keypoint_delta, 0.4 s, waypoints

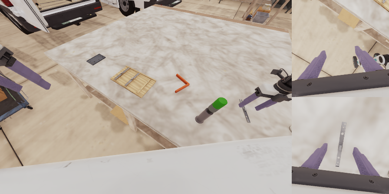R 621 511 283, 0 100 0, 97 0 -24, 79. L -414 267 230, -1 99 14, 99 0 10, 90. Base. Camera 554, 0 82 57, 100 0 0

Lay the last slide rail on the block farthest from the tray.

R499525498556500487445499514 L500500500 B500500500
